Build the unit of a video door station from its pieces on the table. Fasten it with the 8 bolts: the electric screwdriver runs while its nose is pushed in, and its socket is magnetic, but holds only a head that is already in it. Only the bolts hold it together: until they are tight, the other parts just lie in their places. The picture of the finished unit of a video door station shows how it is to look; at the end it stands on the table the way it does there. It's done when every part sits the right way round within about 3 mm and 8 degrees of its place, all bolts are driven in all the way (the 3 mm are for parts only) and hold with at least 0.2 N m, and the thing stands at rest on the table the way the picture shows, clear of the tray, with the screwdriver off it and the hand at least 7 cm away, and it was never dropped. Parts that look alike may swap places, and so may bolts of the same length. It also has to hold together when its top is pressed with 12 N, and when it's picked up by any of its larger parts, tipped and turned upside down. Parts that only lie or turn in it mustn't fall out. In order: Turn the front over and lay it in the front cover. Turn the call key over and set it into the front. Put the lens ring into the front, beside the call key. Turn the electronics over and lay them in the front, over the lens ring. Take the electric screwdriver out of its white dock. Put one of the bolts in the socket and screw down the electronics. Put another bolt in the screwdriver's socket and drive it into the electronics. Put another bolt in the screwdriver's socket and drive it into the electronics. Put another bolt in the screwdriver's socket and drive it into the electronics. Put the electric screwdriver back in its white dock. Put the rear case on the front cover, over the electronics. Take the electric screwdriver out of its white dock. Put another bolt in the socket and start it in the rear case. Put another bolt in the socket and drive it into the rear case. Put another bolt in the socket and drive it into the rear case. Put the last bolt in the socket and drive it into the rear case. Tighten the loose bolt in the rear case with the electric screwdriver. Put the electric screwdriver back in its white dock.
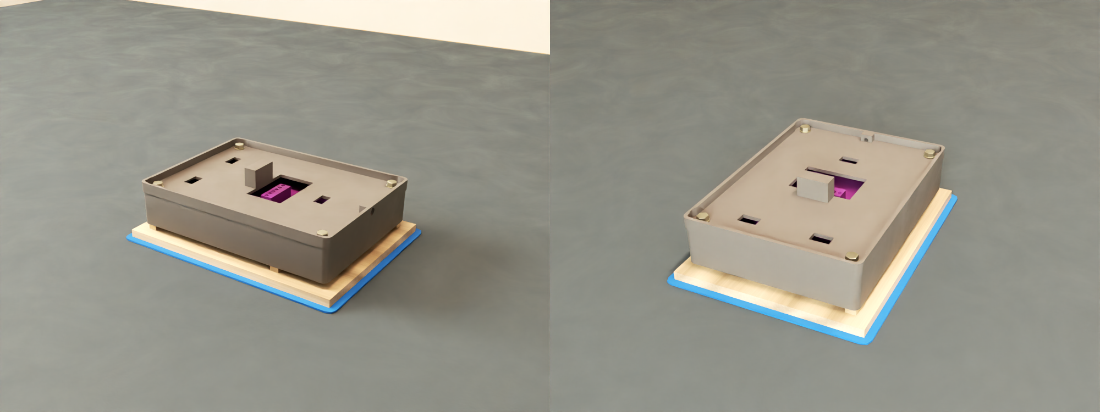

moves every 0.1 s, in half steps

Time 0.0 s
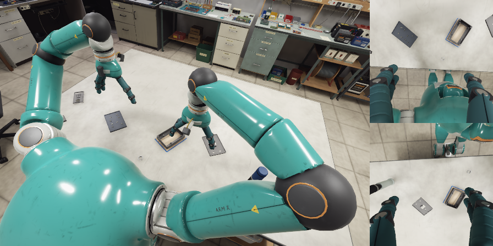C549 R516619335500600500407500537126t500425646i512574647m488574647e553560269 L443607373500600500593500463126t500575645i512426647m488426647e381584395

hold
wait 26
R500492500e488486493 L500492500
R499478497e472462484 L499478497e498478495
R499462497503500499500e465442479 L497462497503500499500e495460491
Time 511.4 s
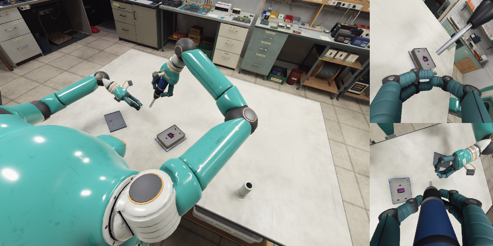C549 R481616397459589519441458569027t500477644i512521645m488521646e549588330 L455652402582546466505435424000t500505628i512496630m488495630e352639374

L532500490474486500500
L533506488487494501500
L529506488496498500500
L521506491
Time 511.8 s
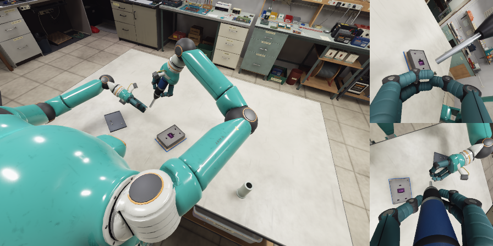C549 R481616397459589519441458569027t500477644i512521645m488521646e549588330 L462653400584543466508428431000t500505628i512496630m488495630e356642374

L511504494
hold
hold
hold
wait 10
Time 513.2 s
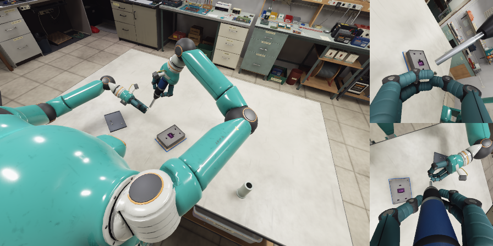C549 R481616397459589519441458569027t500477644i512521645m488521646e549588330 L463654400584543466508428431000t500505628i512496630m488495630e356642374

R499498497 L500500500497500492500
R493498495 L500502500492500482500
R487500495 L500504500489500474500
R483500493 L497504501487500469500
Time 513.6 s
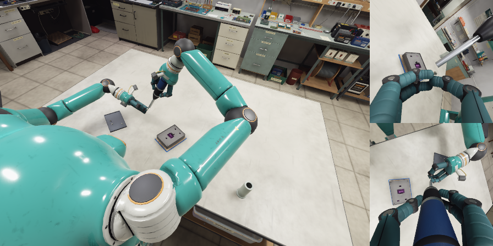C549 R480617396459589519441458569027t500477644i512521645m488521646e549589330 L463654400588531464499425434000t500505628i512496630m488495630e358647370

R485500494 L498504499487500469500
R487500495 L500504500488500471500
L500500500493500480500
hold
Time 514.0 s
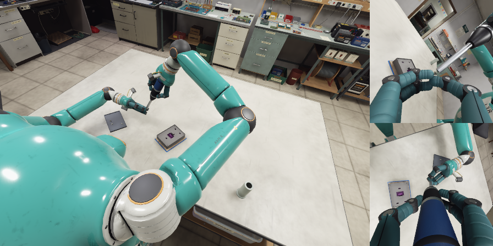C549 R477617395459589519441459569027t500477644i512521645m488521646e548589331 L463654400592509462484421440000t500505628i512496630m488495630e361653365

R501496498
hold
hold
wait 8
R500500500
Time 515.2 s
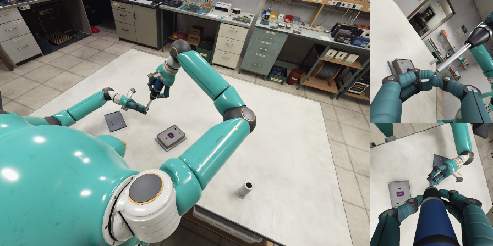C549 R477617395459589519441458569027t500477644i512521645m488521646e548589331 L463654400592509462483422440000t500505628i512496630m488495630e361653364

hold
R498502499
R498502499 L500500500499500502500
L500498500504500512500
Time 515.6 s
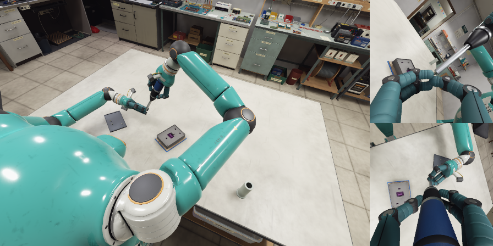C549 R477618395459589519441458569027t500477644i512521645m488521646e548589331 L463654400592511462485421441000t500505628i512496630m488495630e361653365

L500496500510500524500
L500496500513500527500
L501496498512500529500t500498499i500502499m500502499e478460532
L501496498512500529500t500497499
